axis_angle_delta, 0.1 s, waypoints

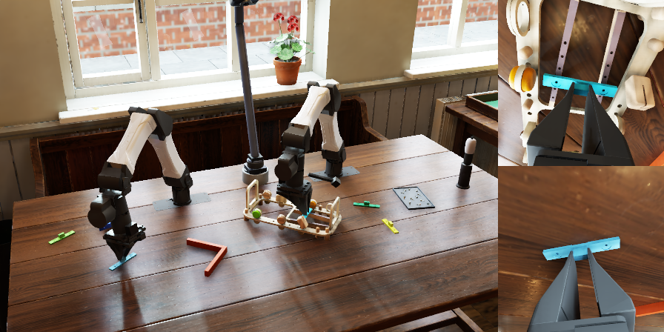R 347 -549 23, 17 12 -98, -56 83 0, 17. L 352 43 52, 0 0 -100, 70 -71 0, 17. Camera 1708 -642 952, -84 30 -44, 34 94 -1

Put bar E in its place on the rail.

right position: 0.0 0.0 0.1; rotation: 0.08 0.27 0.96 0.9; gripper: 1.6
left position: 0.0 0.0 -0.1; rotation: -0.73 -0.67 -0.12 0.2; gripper: 1.5
